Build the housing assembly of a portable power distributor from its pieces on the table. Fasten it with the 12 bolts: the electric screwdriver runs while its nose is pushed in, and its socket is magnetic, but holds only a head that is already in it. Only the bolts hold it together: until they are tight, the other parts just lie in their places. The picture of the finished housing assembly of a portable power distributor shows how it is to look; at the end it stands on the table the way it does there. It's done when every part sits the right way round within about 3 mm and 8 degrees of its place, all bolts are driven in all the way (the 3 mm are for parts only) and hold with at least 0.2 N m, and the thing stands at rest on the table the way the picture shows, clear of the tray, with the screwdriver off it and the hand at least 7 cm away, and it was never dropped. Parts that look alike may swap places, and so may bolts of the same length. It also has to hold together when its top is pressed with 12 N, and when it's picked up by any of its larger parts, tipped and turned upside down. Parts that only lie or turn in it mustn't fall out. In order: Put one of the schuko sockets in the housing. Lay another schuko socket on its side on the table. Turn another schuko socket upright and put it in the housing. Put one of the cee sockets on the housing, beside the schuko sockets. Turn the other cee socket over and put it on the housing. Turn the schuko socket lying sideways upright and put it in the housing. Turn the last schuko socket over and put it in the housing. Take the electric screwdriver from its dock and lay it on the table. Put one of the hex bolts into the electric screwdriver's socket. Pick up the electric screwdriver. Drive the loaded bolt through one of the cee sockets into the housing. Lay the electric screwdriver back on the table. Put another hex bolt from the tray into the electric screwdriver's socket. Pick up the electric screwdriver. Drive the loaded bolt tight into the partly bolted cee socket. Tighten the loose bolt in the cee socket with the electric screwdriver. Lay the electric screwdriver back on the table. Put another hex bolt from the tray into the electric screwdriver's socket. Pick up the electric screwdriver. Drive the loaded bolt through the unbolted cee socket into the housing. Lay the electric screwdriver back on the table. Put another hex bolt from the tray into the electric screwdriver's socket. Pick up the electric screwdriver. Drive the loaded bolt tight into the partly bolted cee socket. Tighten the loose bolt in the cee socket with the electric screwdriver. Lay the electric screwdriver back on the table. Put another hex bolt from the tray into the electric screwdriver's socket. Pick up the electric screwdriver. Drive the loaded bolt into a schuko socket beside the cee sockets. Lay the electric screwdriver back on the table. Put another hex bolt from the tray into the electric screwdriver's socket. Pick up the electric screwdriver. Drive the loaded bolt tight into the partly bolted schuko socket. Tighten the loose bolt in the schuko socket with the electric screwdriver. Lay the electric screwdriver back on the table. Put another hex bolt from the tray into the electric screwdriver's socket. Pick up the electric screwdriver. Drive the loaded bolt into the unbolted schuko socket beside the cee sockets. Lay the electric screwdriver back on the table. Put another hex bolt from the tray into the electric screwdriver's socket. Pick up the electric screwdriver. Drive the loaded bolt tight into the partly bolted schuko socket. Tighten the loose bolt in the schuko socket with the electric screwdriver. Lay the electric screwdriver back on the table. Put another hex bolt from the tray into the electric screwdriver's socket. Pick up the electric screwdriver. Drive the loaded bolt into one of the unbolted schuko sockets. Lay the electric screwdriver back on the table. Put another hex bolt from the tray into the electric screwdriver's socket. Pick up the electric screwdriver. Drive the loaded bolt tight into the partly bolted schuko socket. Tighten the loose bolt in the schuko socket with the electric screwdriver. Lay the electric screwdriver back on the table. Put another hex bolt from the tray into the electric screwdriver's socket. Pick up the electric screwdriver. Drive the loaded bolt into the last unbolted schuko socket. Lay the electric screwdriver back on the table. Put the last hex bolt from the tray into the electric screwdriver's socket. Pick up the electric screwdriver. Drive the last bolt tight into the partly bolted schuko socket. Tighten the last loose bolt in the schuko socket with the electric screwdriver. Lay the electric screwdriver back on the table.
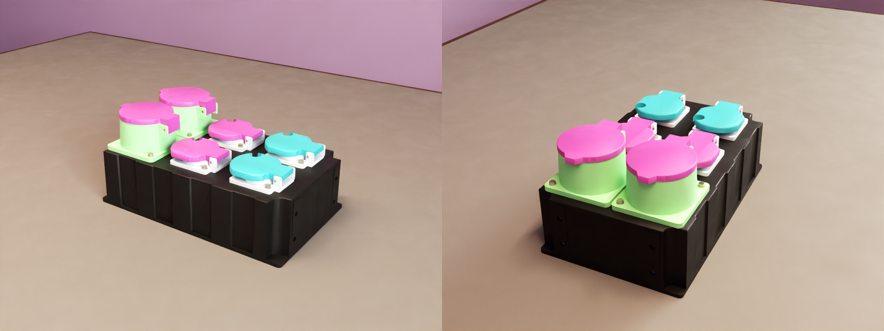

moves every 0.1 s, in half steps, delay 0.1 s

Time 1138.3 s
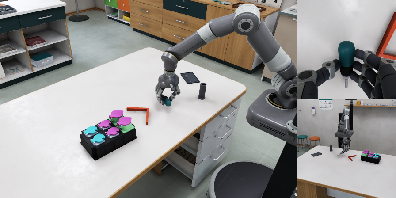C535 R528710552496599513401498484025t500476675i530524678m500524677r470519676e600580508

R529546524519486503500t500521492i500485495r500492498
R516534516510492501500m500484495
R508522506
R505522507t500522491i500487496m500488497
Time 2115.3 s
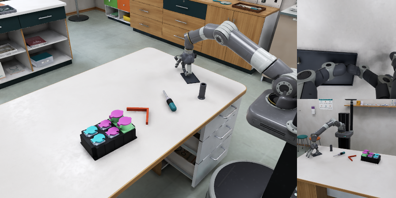C535 R568726656497600508472492596000t500487658i530606671m500510660r470605671e600616566

R500510497
R502506501
hold
Rt500502499m500497498
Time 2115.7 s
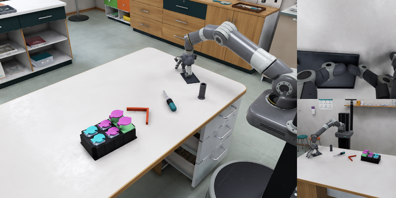C535 R568728656497600508472492596000t500487658i530606671m500510660r470605671e599617566

Rt500501500m500499500
Rt500499500m500501500
Rt500497500m500503500
Rt500496500m500504500
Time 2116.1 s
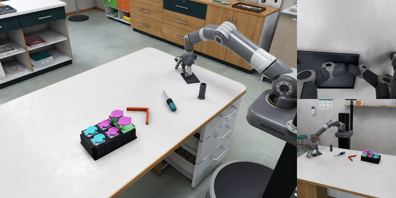C535 R568728656497600508472492596000t500487658i530606671m500510660r470605671e599617566

Rt500496500i500504497m500505500r500505497
Rt500496500m500503500
hold
Ri500502499r500501499
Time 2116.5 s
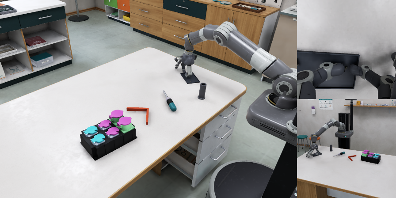C535 R568728656497600508472492596009t500482658i530609668m500515660r470609669e599617566

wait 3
Rt500500501
hold
hold
R500498500
R500490500e495500493
R501482498t500502499i500514489m500499500r500515489
R503476500t500503498i500509493m500496498r500510493
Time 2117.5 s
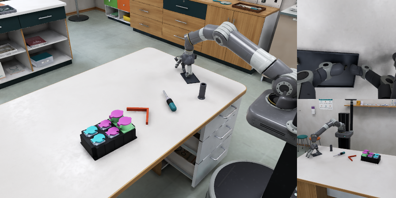C535 R568726656497600508472492596010t500482659i530613666m500515660r470613666e599617565

R506476502499500502500t500503498i500501499r500501499
R507486504499500504500i500494504r500492506
R507496504498500506500t500500501i500507495m500501501r500507495
R506498502t500500501
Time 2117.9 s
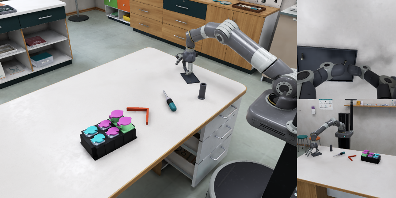C535 R569722657495600507472492596004t500484657i530617663m500512658r470616664e601614566

R503498503499500502500i500508494
Rm500501501
Rr500502498
hold
hold
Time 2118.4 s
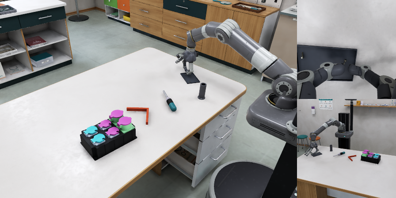C535 R570722657494600506472492596006t500484658i530625657m500513660r470623659e602614566

hold
Rr500503497
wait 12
R501500498502506501500
R501504498502516501500
R501508498500524500500
R501512498499530502500
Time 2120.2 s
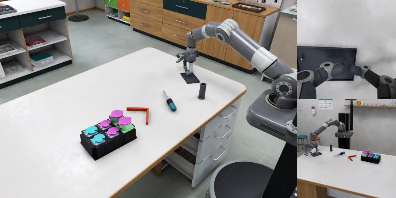C535 R570722657494600507477491597006t500484658i530625657m500513660r470622659e601614566

R500514500499530502500
R501516498500528500500
R501518498500520500500
R503516500
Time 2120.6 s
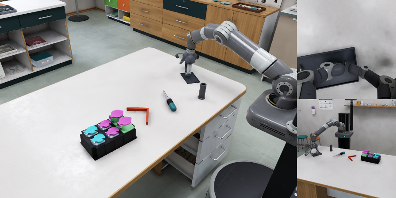C535 R570726657495600508502492600006t500484658i530625657m500513660r470622659e598617565

R502514501
R500512500
hold
R500508500
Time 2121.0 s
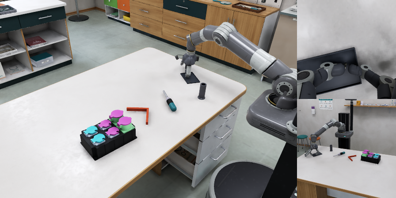C535 R570728657495600508503492600005t500485657i530625657m500513660r470622659e598618565

hold
hold
Rt500499502
Rt500498502
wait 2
Rt500501502m500497500r500502498
Rt500503501m500495500
Rm500495500
Rt500503501m500496500
Rt500503501
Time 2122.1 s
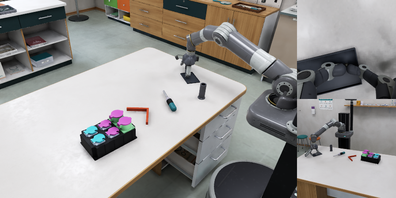C535 R570728657495600508503492600000t500487657i530625657m500509660r470621660e598618565

Rt500503501
Rt500500499m500496498
Rt500504497i500497503m500489494r500500499
R500506500t500508495i500493506m500483489r500496503
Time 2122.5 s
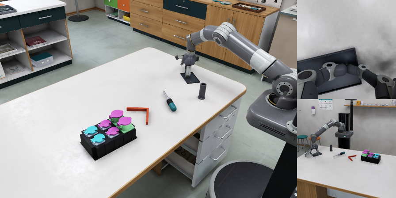C535 R570728657495600508503492600000t500489657i530625657m500508660r470621660e598618565

R500502500t500510494i500491508m500481488r500493505
R500496500i500492506m500482489r500494504
R498488499t500508496i500492506m500487493r500497502
R498480499t500506497m500491495r500502499
